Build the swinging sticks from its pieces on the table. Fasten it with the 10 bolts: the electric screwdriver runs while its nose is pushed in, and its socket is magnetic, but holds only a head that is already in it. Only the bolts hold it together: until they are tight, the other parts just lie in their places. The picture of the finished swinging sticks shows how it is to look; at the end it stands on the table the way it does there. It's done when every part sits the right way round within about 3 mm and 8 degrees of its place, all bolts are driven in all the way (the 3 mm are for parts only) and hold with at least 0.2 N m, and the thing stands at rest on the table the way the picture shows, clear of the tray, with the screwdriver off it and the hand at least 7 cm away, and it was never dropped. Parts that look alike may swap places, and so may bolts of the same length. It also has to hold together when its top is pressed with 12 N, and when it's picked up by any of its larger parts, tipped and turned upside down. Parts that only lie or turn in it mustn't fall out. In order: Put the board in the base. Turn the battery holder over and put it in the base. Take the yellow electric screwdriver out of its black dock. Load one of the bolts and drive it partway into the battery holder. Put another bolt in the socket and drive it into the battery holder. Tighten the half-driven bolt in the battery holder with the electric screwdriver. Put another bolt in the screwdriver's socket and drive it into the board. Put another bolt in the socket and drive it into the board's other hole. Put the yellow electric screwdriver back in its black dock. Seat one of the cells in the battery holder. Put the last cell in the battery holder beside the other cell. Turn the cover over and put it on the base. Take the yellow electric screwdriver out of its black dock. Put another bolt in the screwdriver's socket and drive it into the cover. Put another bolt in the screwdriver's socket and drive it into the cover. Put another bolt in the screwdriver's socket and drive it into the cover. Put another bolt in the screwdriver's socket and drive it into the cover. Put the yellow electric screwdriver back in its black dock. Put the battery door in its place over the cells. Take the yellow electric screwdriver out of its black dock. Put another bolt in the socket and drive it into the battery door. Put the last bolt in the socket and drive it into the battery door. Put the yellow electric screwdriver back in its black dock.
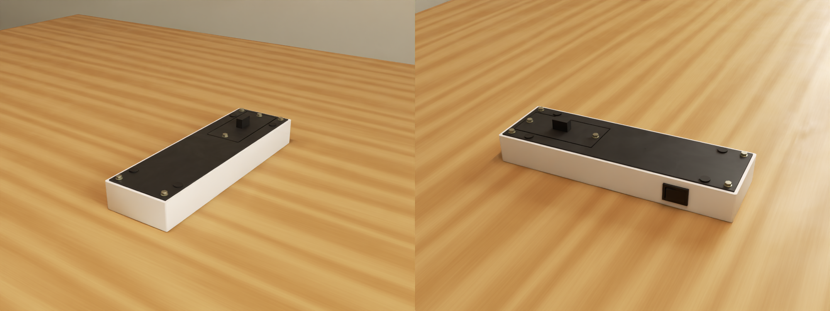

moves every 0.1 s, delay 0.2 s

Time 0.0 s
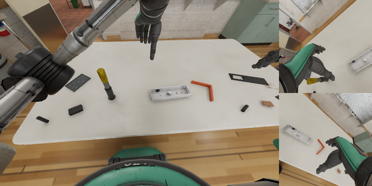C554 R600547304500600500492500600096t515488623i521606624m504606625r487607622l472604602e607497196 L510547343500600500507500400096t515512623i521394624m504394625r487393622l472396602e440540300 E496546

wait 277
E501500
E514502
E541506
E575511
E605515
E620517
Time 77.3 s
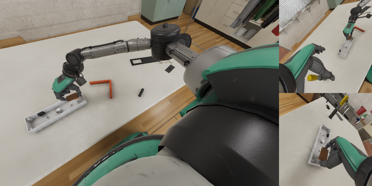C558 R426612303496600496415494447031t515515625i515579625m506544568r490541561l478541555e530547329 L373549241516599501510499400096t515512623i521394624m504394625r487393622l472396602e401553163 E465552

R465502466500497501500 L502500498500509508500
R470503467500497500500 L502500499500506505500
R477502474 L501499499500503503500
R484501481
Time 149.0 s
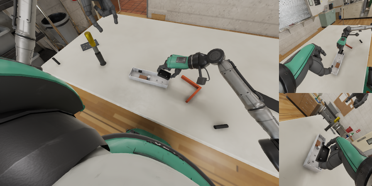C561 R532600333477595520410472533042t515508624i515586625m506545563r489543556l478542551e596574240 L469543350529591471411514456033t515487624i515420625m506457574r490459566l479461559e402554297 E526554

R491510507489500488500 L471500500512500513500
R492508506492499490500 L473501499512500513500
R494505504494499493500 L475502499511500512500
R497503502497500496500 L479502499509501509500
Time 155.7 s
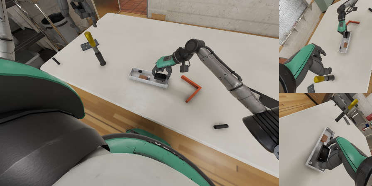C561 R528609336500600499406500535042t515508624i515586625m506545563r489543556l478542551e587566256 L448544351500600500409500458033t515487624i515420625m506457574r490459566l479461559e396553291 E526554

R500511500
R500510499
R500506499
R500503500
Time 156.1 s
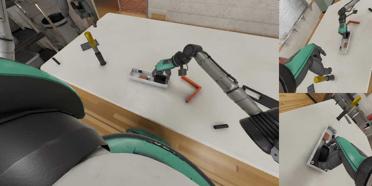C561 R528614336500600499406500535042t515508624i515586625m506545563r489543556l478542551e586568255 L448544351500600500409500458033t515487624i515420625m506457574r490459566l479461559e396553291 E526554

hold
hold
hold
hold
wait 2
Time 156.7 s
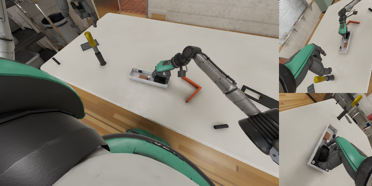C561 R528615336500600499406500535042t515508624i515586625m506545563r489543556l478542551e586569255 L448544351500600500409500458033t515487624i515420625m506457574r490459566l479461559e396553291 E526554

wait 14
R501500500
R501501500
R501501500
hold
R500500500
hold
hold
Rt502522498
hold
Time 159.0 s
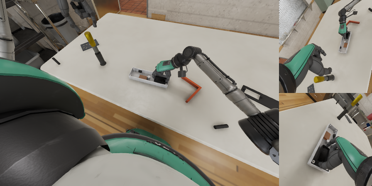C561 R529615337500600499406500535042t515508624i515586625m506545563r489543556l478542551e586569255 L448544351500600500409500458033t515487624i515420625m506457574r490459566l479461559e396553291 E526554

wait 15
Rt501511500i501489500
Rt500499500i500499500
Ri500501500
Rt500499500i500502500
Rt500499500i500502500
Rt500498500i500502500
Rt500496500i500504500
Rt500496500i500503500m500500501r500500501
Rt500495500
Rr500499501l500500501
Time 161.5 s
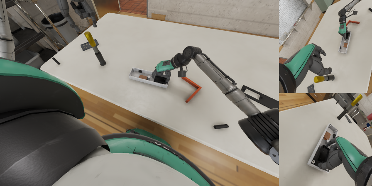C561 R529615337500600499406500535048t515505624i515590625m506545563r489543556l478542551e586569255 L448544351500600500409500458033t515487624i515420625m506457574r490459566l479461559e397553291 E526554

Rm500499502r500499501l500499502
hold
Rr500500501
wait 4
Rt500497499
hold
Rm500500501r500500501
Rt500498500l501500501
Rm500500501r500499501
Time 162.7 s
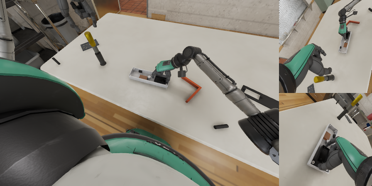C561 R529615337500600499406500535051t515502624i515592625m506544566r490542558l478541553e586569255 L448544351500600500409500458033t515487624i515420625m506457574r490459566l479461559e397553291 E526554

Rm500500501
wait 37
R500499500
R500497500
R500492500
R500484500
R500477500
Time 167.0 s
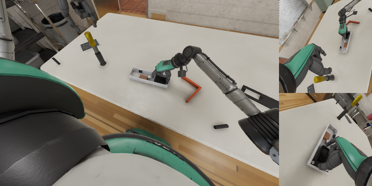C561 R529615337500600499406500535051t515502624i515592625m506544567r490541559l479541554e586569255 L448544351500600500409500458033t515487624i515420625m506457574r490459566l479461559e397553291 E526554

R500474499t500501500m500500502r500500502l500499502
R500475499i500499500m500500505r500499504l500499504e505489504
R500481500m500500505r500499505l500499504
R500488500m500500504r500500504l500499503
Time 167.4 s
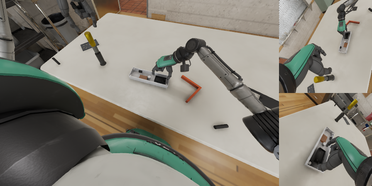C561 R529606337500600500406500535052t515501624i515592625m506544568r490541560l479540555e587566256 L448544351500600500409500458033t515487624i515420625m506457574r490459566l479461559e396553291 E526554

Rm500500503
R500498500r500500502l500500501
Rl500500501
hold
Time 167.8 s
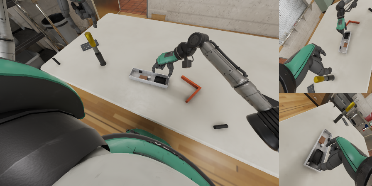C561 R529602337500600500406500535051t515502624i515591625m506544573r490541565l479539559e588564257 L448544351500600500409500458033t515487624i515420625m506457574r490459566l479461559e397553291 E526554

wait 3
Rt500498501i501503501m500500507r500499502
Rt500493500i503508500m499508527r500499518l501498509
Rt500489499i505512499m498535546r499515543l500504532
Rt500489498i505509499m498558541r498547552l496532547
Ri502504500m499553522r498560536l492562533
